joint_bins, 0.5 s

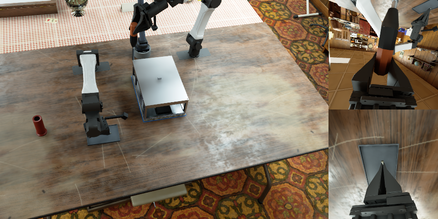R joints -7 50 55 76 84 77, 521 -294 787, -2 10 -99, 99 11 -1, 2. L joints 75 -14 100 22 92 1, 174 -100 1076, 28 -90 -32, 96 29 0, 34. Camera 1401 -410 2071, -58 25 -78, 29 95 9

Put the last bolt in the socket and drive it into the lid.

118 86 199 114 73 112 0 109 139 149 66 138 140 81
